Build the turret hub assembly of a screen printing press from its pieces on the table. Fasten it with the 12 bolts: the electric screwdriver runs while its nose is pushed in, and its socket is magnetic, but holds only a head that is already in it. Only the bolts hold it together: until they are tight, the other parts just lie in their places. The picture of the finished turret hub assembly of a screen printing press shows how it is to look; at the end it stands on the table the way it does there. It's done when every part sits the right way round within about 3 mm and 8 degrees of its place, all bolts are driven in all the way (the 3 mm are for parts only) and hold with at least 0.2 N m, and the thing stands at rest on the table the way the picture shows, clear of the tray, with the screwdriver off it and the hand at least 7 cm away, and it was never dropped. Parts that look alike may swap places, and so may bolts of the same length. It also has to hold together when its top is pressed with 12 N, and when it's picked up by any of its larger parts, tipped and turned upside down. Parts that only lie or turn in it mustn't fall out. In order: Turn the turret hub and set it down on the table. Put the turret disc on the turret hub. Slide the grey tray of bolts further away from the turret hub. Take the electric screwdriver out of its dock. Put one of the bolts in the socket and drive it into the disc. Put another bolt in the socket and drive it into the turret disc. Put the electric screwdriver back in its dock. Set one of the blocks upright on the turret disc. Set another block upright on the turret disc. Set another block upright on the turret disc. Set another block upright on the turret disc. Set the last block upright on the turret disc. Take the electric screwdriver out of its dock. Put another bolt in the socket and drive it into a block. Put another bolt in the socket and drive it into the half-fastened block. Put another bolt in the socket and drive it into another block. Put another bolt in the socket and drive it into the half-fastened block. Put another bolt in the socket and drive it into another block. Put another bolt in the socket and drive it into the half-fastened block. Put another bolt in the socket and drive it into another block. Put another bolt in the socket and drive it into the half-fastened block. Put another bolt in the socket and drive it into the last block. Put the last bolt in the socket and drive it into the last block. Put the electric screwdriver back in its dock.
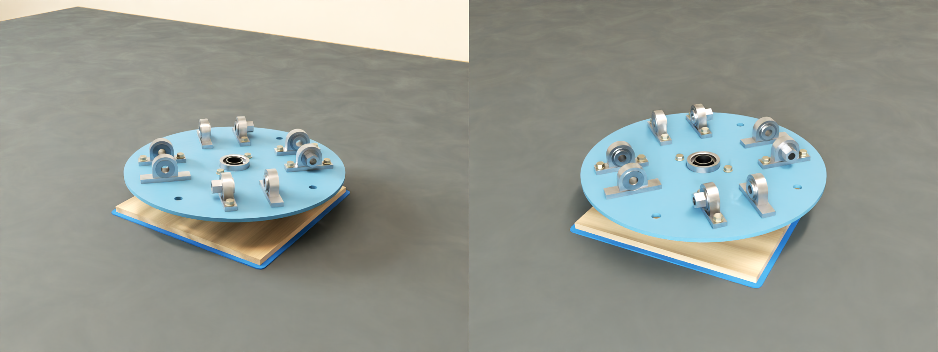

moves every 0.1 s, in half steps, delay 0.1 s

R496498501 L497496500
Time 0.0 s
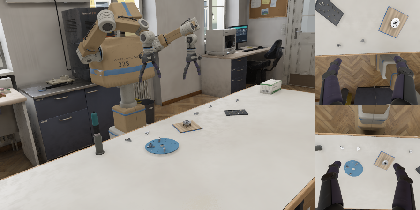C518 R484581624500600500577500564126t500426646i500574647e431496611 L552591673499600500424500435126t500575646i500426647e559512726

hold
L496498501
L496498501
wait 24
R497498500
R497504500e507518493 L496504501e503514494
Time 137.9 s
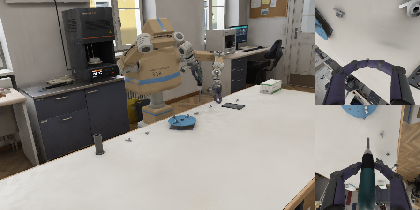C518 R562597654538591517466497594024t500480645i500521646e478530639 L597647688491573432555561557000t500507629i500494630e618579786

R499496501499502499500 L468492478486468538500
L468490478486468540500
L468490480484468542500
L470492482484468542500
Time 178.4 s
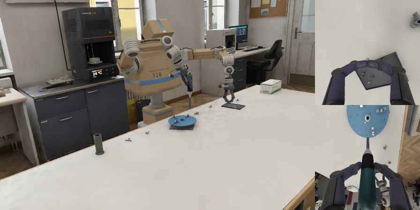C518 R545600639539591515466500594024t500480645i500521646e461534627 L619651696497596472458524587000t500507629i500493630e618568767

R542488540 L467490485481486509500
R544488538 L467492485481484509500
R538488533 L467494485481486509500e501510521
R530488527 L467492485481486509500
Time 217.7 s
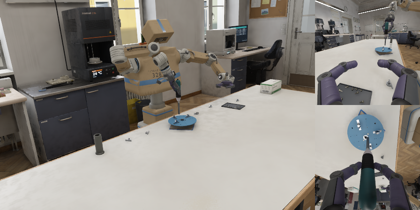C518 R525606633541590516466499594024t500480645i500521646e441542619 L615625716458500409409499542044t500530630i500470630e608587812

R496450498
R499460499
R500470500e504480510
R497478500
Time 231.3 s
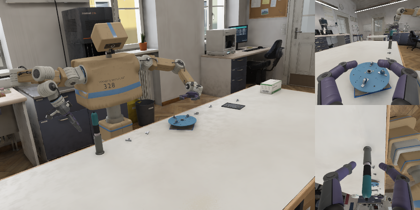C518 R394620544539590520457498590056t500464646i500536646e324557564 L540625653458500409409499542044t500530630i500470630e533587750

hold
hold
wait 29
R499490501
R500472500
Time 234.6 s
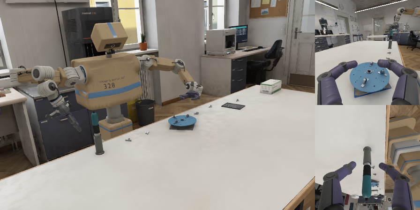C518 R394619544539590521457498590056t500464646i500536646e324556564 L540625653458500409409499542044t500530630i500470630e533587750

R501450501
R500434503e511464503
R499428501
R499432501
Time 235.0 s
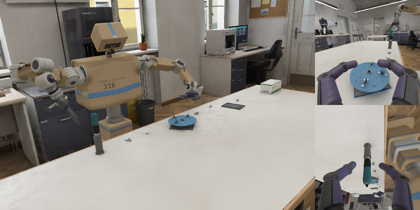C518 R394608544539590520457498590056t500464646i500536646e325552565 L540625653458500409409499542044t500530630i500470630e533587750

R498442504
R497452503
R499464501
R499476501
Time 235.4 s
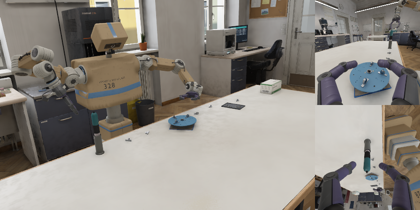C518 R394597544539590520457498590056t500464646i500536646e328543567 L540625653458500409409499542044t500530630i500470630e533587750

R499486501
R499492501
hold
hold
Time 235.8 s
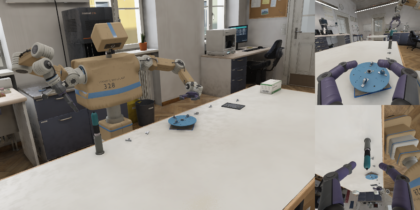C518 R394594544539590520457498590056t500464646i500536646e329539568 L540625653458500409409499542044t500530630i500470630e533587750

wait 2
B500504500
B500514500
B500528500
R504494507 B500541501
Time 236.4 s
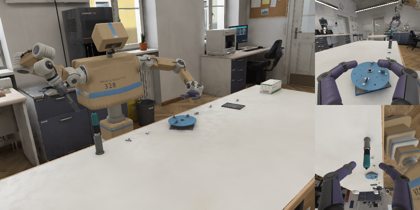C518 R396595546539590521457498590056t500464646i500536646e331539570 L542625655458501409409499542044t500530630i500470630e535587751

B501552501
B501557501
B500557500
B500552500
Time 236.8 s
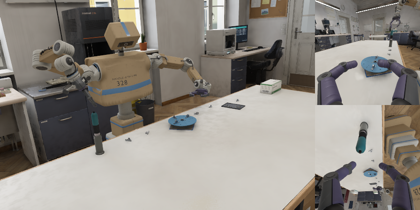C518 R415594561539590521457498590056t500464646i500536646e347539583 L561625671458500409409499542044t500530630i500470630e551588765

B501545501
B500532501
B500517500
hold
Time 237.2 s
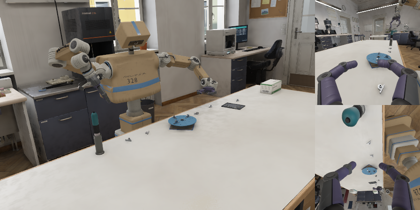C518 R428594572539590521457498590056t500464646i500536646e362539595 L574625682458500409409499542044t500530630i500470630e565587777

hold
hold
hold
hold
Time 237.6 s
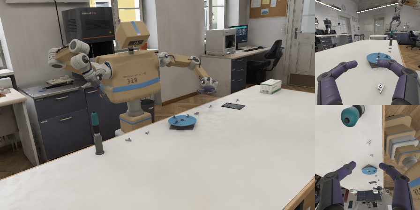C518 R428595572539590521457498590056t500464646i500536646e363539596 L574625681458500409409499542044t500530630i500470630e566587778

hold
hold
hold
hold
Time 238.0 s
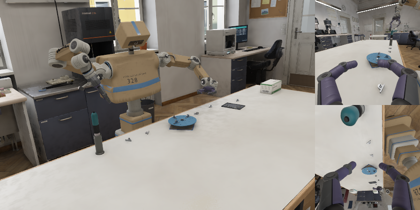C518 R428594572539590521457498590056t500464646i500536646e363539596 L574625681458500409409499542044t500530630i500470630e566587778

hold
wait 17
L499496499504502496500t500494500i500505500
L498494491516508482500
L495494483528512469500t500495500i500505500
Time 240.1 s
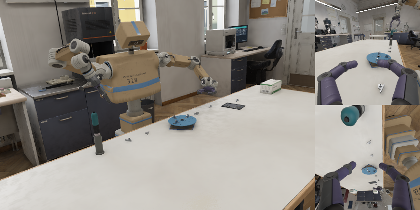C518 R428594572539590521457498590056t500464646i500536646e363539596 L574625681458502409409499542042t500529630i500471630e566587778

L492492477537516460500t500497500i500505500
L491492476541522453500
L491492476542528442500t500501500
L490492477538536438500t500496498i500510496
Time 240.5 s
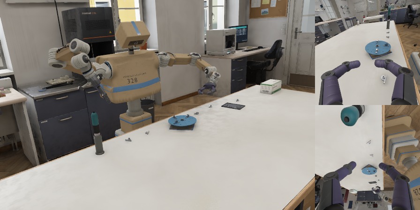C518 R428594572539590521457498590056t500464646i500536646e363539596 L573625676453534419416512553030t500523630i500477630e569579776

L488496481524546437500t500491495i500516492
L488500484512554437500t500490496i500516493
L488502484505558441500t500503502i500493503
L488500487501560448500i500487506
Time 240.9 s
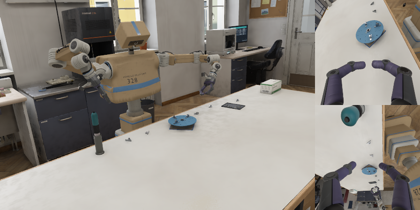C518 R428595572539590521457498590056t500464646i500536646e363539596 L571626672456568442449534579009t500516626i500491624e575574761

L488500490496566452500e510466431
L488502492493568457500e505460438
Re504500499 L489502494493570460500i500498501e501458445
L489504494492570461500e498456450
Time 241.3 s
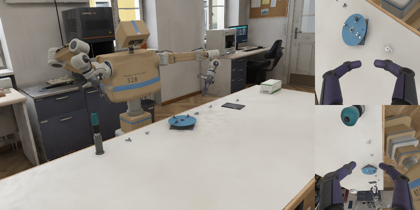C518 R428594572539590521457498590056t500464646i500536646e362538596 L569627670460582459506546589027t500522630i500479630e577567748

L492504497491572464500
L492500497490574468500
L490504498488576473500e490464454
L492504500490578477500
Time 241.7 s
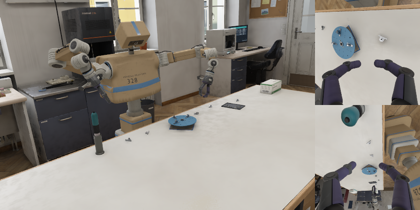C518 R428594572539590521457498590056t500464646i500536646e362539596 L568629669465590474561543567028t500523630i500478631e577559739

L491502502491576478500
L491502502488578478500e486474461
L491502502488580481500
L491502502491572484500
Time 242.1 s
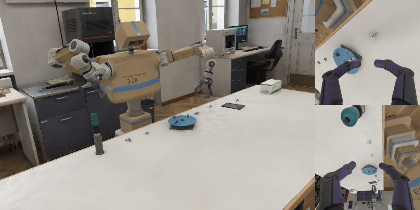C518 R428595571539590521457498590056t500464646i500536646e362539596 L567630669469594485593533517028t500523630i500478631e574552731

L493502501493546490500
L497500503
L500498503
hold
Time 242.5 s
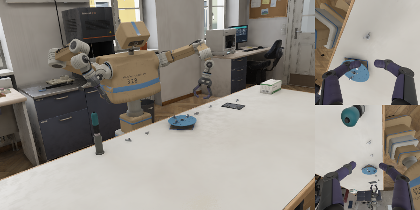C518 R428595571539590521457498590056t500464646i500536646e363539596 L566631669473596491595526482028t500523630i500478631e573550727

hold
L499498501500508500500
L497500503497536497500
L496504504493564495500
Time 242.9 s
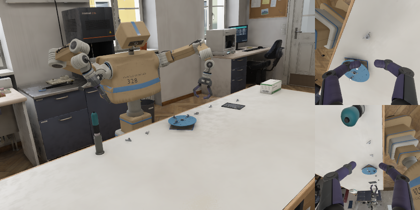C518 R428595572539590521457498590056t500464646i500536646e363540596 L566631669472596492595526480028t500523630i500478631e573550727

L494504505492578494500
L494504505492582494500
L493504507492580494500e480478467
L491504505492580494500
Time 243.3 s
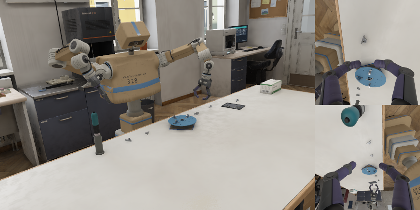C518 R428595571539590521457498590056t500464646i500536646e363539596 L565632669474597501571520433028t500523630i500478631e570547720

L493504507492580497500e488492475
L493506510492582500500
L494506511493582504500
L494506511494580508500e488502475
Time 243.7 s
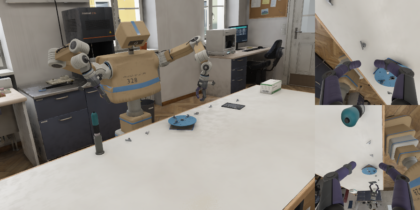C518 R428595571539590521457498590056t500464646i500536646e362539596 L564634670480598509521513403028t500523630i500478631e567544715

L492506512495580510500
L492506512495582510500
L492504512495582510500e490500477
L492506512495578510500
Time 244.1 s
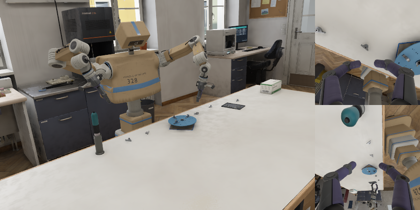C518 R428595571539590521457498590056t500464646i500536646e362539596 L562636672481597517461509409028t500523630i500478631e564543711

L492508512495572507500e491504484
L495514513495564507500
L495534510497544506500e503526486
L498550507499526501500
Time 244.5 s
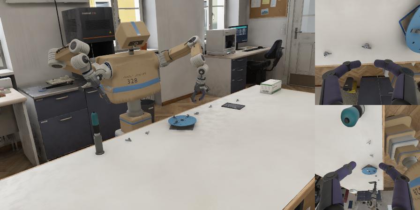C518 R428595571539590521457498590056t500464646i500536646e362540596 L560638674487596523418502442028t500523630i500478631e563543708

L500550506499512501500
L498542504e509540492
L499528501
L499518501e506528495
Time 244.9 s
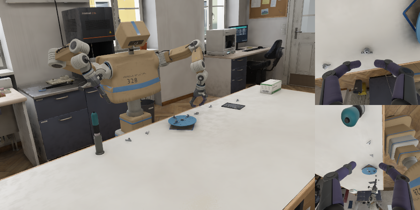C518 R428595571539590521457498590056t500464646i500536646e362539596 L560648675488596524412501453028t500523630i500478631e565551706

L500508503
hold
hold
hold
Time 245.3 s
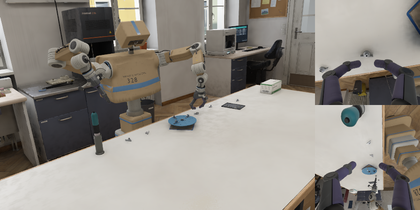C518 R428595571539590521457498590056t500464646i500536646e362539596 L560651675488596524412501453028t500523630i500478631e566554706

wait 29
L500500503
L498510504
L500522506
L500526506500502500500
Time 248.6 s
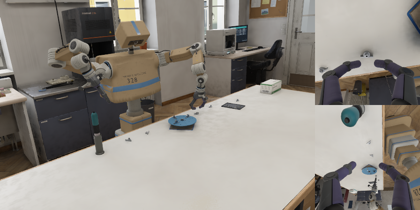C518 R428595571539590521457498590056t500464646i500536646e362539596 L560652675488596523412501453028t500523630i500478631e566555706

L500524506500502503500
L500524506
L498522507
L498518507
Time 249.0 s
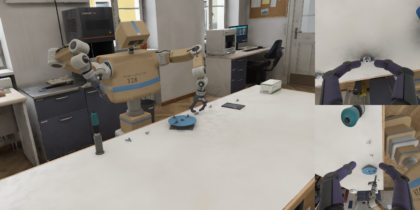C518 R428595571539590521457498590056t500464646i500536646e362539596 L560658675487596524412500453028t500523630i500478631e566559705

L498514507e503520500
L498510507
L500508506
hold
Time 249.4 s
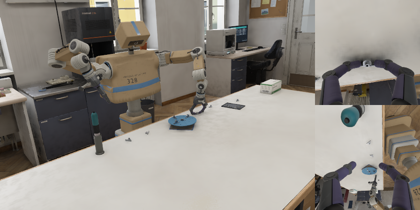C518 R428595571539590521457498590056t500464646i500536646e362539596 L559662676487596524412500453028t500523630i500478631e567562706

hold
hold
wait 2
Lt500494500i500505500
L500500503
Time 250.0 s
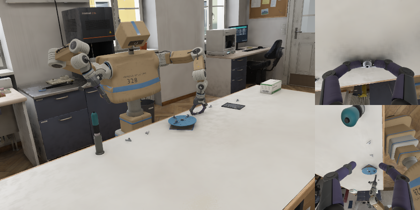C518 R428595571539590521457498590056t500464646i500536646e362539596 L559663676487596524412500453028t500522630i500478631e567563706

Li500505500
Lt500498500i500505500
Lt500498500i500505500
Lt500501499i500502499
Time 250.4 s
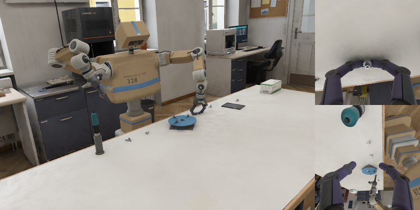C518 R428595571539590521457498590056t500464646i500536646e362539596 L559663676487596524412500453017t500517630i500483630e567563706

Lt500498497i500507496
Lt500493496i500513493
Lt500492495i500513492
Lt500490496i500514493
